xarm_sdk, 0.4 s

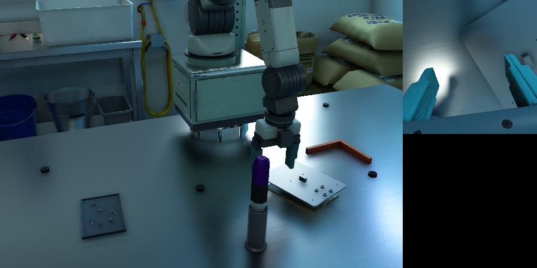R 408 -26 850, -8 0 -100, 1 100 0, 83. Camera 1160 -483 1364, -84 30 -44, 34 94 -1
arm.set_servo_cartesian([407.9, -26.2, 850.5, 180.0, -4.4, 179.6])
arm.set_gripper_position(748)

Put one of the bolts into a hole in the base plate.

arm.set_servo_cartesian([392.6, -123.2, 853.8, 179.9, -9.5, 156.9])
arm.set_gripper_position(850)
